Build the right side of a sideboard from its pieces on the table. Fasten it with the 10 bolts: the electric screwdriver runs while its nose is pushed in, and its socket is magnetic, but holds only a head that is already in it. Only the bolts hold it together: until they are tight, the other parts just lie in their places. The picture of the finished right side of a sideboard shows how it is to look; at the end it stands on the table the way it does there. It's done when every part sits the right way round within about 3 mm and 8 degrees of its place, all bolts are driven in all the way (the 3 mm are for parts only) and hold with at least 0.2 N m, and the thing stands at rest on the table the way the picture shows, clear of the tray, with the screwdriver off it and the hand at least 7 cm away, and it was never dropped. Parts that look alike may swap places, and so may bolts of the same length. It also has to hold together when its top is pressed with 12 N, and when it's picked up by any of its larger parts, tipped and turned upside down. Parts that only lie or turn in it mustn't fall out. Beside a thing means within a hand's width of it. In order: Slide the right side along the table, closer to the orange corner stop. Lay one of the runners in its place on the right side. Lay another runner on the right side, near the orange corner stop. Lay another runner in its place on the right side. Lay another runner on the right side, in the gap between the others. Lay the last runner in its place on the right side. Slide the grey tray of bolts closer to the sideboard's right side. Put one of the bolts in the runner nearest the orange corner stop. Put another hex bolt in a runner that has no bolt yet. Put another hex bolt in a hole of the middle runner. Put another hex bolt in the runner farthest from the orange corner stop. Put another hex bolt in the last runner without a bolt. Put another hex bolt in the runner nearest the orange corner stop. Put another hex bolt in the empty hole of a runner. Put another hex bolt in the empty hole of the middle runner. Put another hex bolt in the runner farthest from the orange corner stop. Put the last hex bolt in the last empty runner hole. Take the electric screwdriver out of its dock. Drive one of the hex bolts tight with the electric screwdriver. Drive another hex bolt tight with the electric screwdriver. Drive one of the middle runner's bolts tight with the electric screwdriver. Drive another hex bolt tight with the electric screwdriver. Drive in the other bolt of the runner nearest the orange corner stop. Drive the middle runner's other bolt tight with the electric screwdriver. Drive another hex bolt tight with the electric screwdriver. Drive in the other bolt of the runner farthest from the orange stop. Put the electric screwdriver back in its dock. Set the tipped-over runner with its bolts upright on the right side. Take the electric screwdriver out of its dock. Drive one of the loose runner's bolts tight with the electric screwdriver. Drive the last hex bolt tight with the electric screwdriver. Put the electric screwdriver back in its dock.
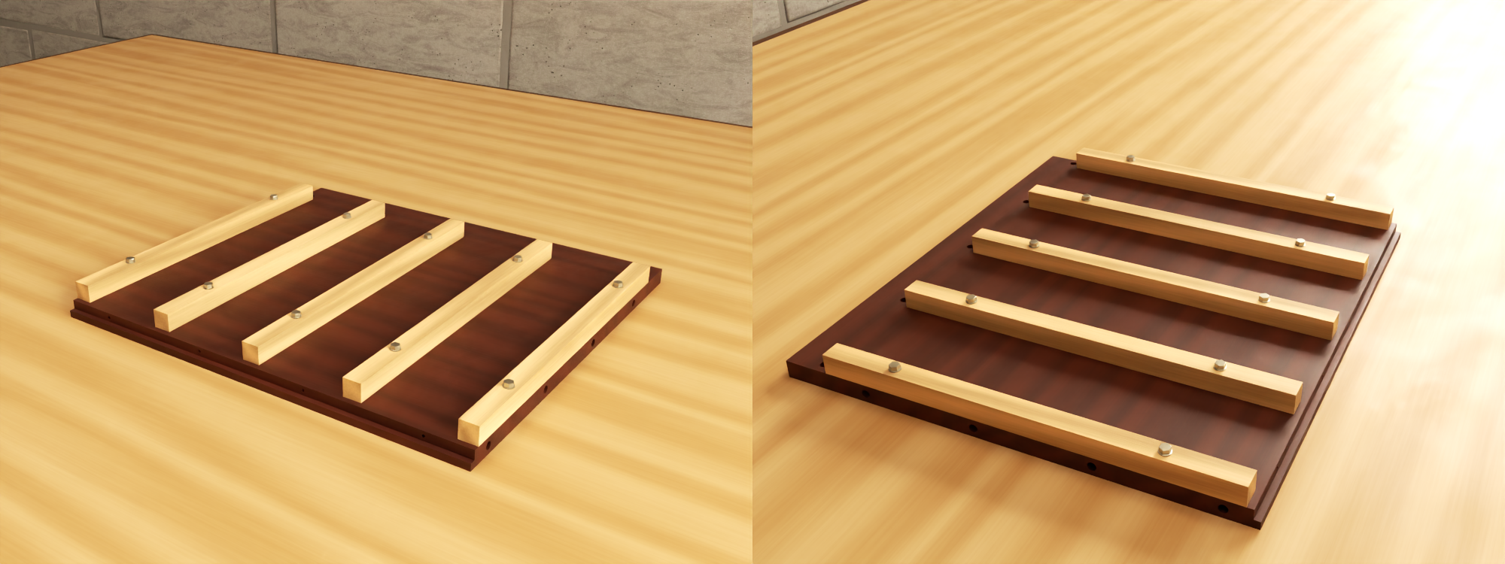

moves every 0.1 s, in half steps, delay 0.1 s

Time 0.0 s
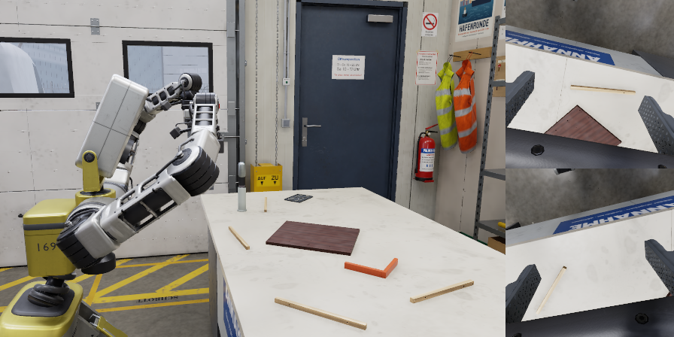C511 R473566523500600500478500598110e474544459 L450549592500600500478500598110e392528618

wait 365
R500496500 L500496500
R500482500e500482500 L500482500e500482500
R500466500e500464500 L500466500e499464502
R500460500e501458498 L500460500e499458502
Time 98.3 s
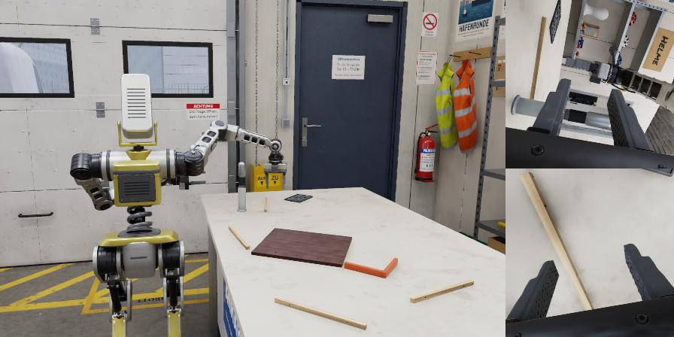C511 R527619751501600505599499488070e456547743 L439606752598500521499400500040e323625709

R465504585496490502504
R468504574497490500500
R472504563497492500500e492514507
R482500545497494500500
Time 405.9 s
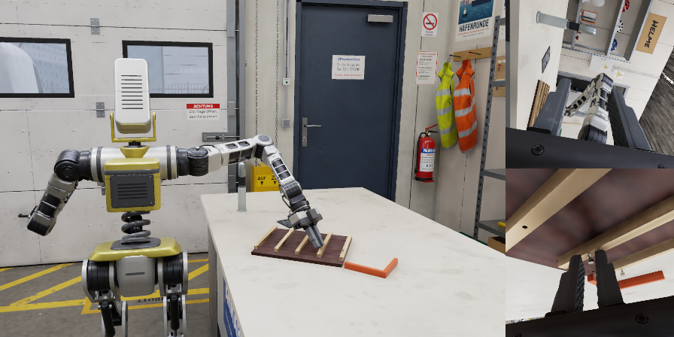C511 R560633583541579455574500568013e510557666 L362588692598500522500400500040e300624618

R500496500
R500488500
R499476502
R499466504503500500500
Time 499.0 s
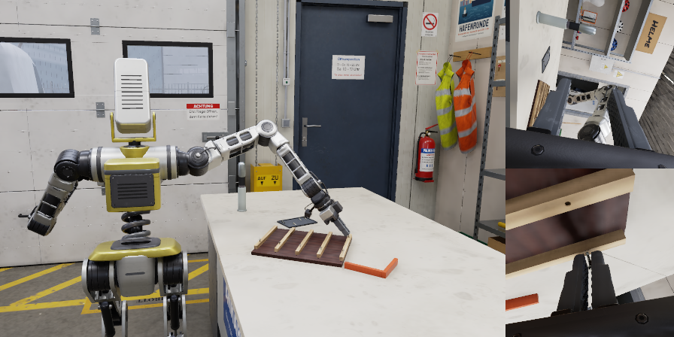C511 R591632613562578490529489595006e514541653 L362588692598500522500400500040e301624618

R500502500
hold
hold
hold
hold
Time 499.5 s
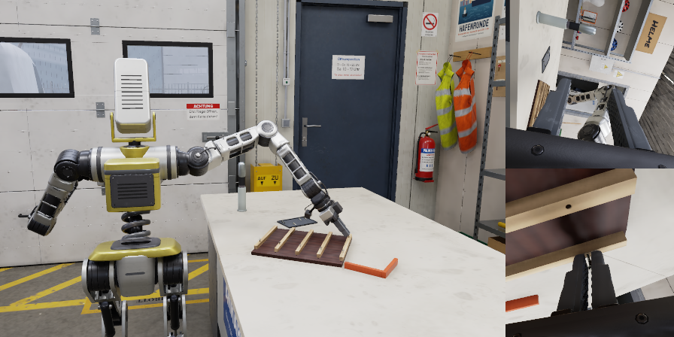C511 R591632613562578490529489595006e514542652 L362588692598500522500400500040e301624618

hold
hold
hold
hold
hold
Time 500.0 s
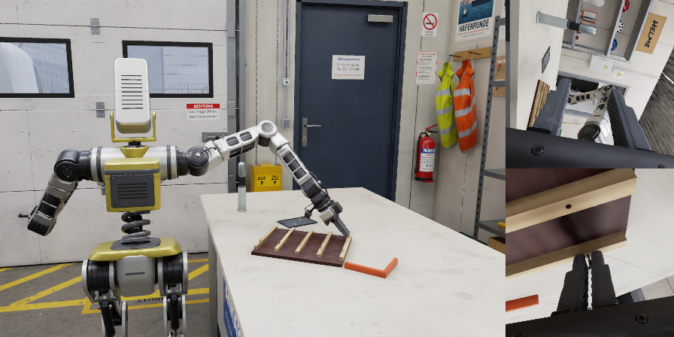C511 R591632613562578490529489595006e514542652 L362588692598500522500400500040e301624618

hold
hold
hold
hold
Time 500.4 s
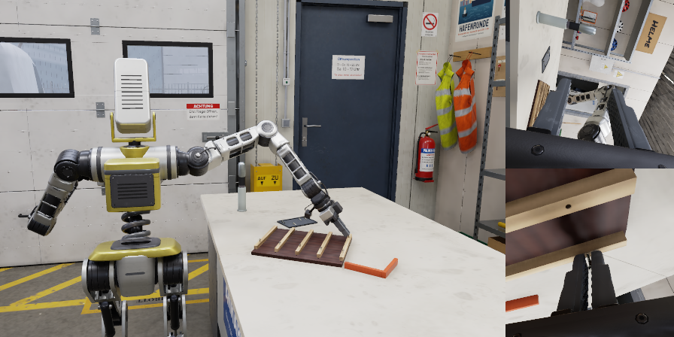C511 R591632613562578490529489595006e514542652 L362588692598500522500400500040e301624618

hold
hold
hold
hold
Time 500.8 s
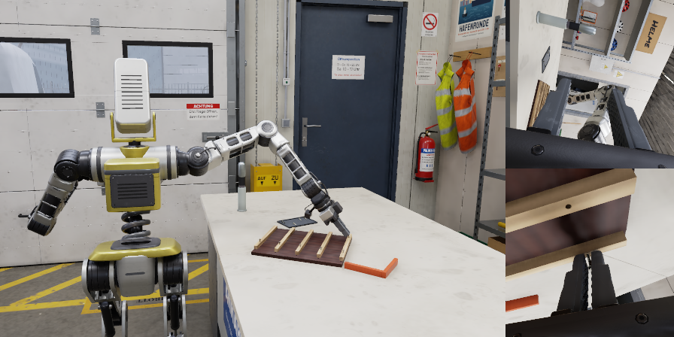C511 R591632613562578490529489595006e514542652 L362588692598500522500400500040e301624618

hold
hold
hold
hold
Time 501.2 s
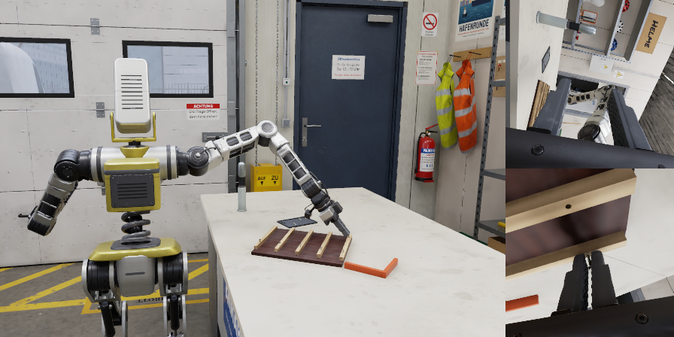C511 R591632613562578490529489595006e514542652 L362588692598500522500400500040e301624618

hold
hold
R500500500500502500514
R500500500500502500507
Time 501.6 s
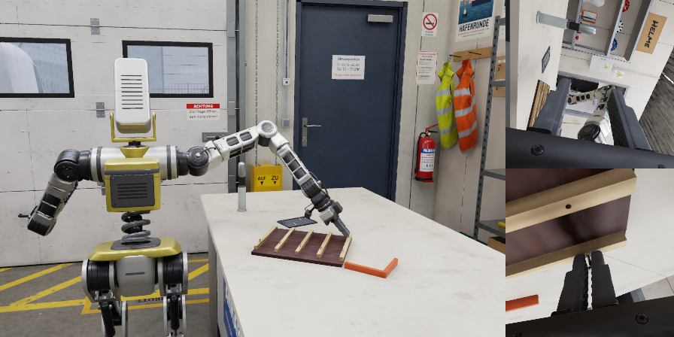C511 R591632613562578490530489595006e514542652 L362588692598500522500400500040e301624618

hold
hold
hold
hold
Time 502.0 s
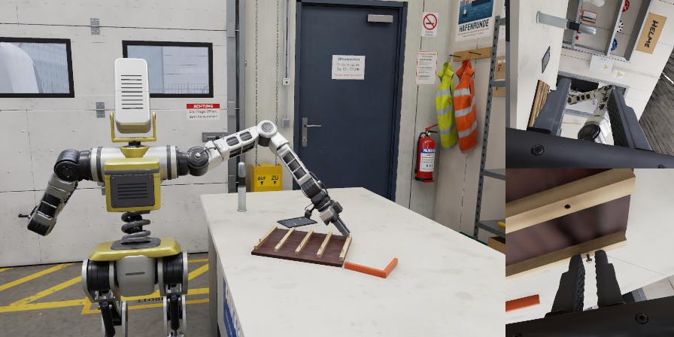C511 R591632613562578489530489595013e514541652 L362588692598500522500400500040e301624618

R500498500
R500494500
R500486500
R500472500500498500500
